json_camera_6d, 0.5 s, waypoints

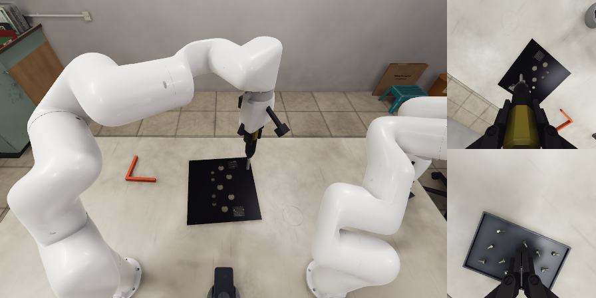R 722 133 914, -18 77 62, -69 -54 48, 2. L 92 -46 673, 0 66 75, -74 51 -45, 33. Camera 806, 0 -66 -75
{"right": {"position": [0.722, 0.133, 0.914], "rotation": [-0.703, 0.342, -0.624, -0.689, -0.544, 0.478], "gripper": 0.002}, "left": {"position": [0.092, -0.046, 0.673], "rotation": [0.676, 0.553, -0.488, -0.737, 0.506, -0.448], "gripper": 0.033}}

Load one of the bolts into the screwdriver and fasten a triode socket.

{"right": {"position": [0.722, 0.133, 0.914], "rotation": [-0.702, 0.342, -0.624, -0.689, -0.547, 0.476], "gripper": 0.000}, "left": {"position": [0.112, -0.033, 0.677], "rotation": [0.703, 0.532, -0.472, -0.711, 0.530, -0.463], "gripper": 0.000}}
